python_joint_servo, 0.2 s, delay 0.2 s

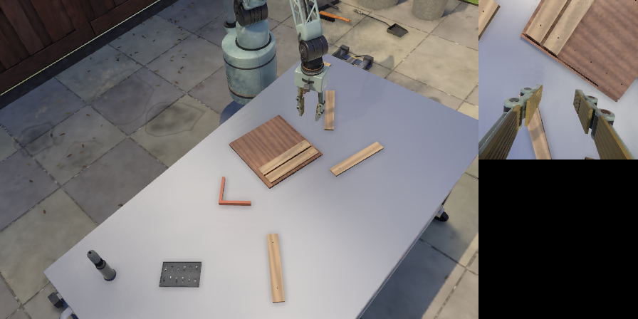R joints 88 28 121 -1 30 53, 42 -633 111, -1 -1 -100, -64 77 0, 64. Torso joints 10. Base. Camera -580 -1758 1404, 15 61 -78, 93 -36 -10
arm.servo_j([1.545, 0.494, 2.106, -0.022, 0.530, 0.928])
arm.gripper.move(0.064)
torso.move(0.010)
base.move(0.000, 0.000, 0.000)

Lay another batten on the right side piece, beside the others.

arm.servo_j([1.409, 0.458, 2.185, 0.000, 0.499, 0.837])
